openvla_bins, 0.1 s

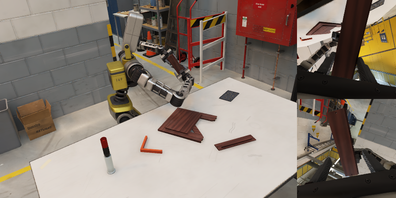R 253 -231 1991, -24 -48 84, -79 60 12, 80. L 202 -310 2029, 44 59 -68, 77 -64 -6, 57. Base. Camera 982, -11 -87 -49

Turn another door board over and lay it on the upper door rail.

125 122 138 131 129 129 186 128 128 128 128 128 128 109 128 128 128
